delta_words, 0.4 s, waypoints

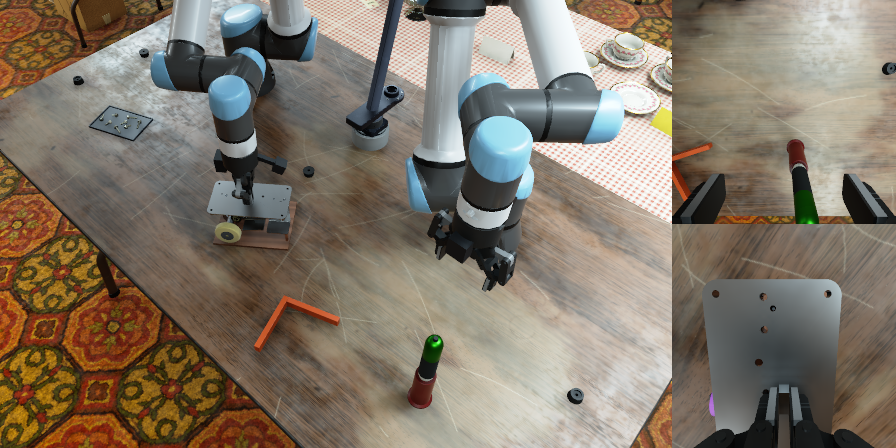R -199 973 866, 0 100 0, -10 0 -100, 7. L 210 798 548, 0 100 0, 73 0 -68, 85. Camera 1859, 0 78 63, 100 0 0

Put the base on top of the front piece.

R down 2 close 7 L right 0 tipaway 0
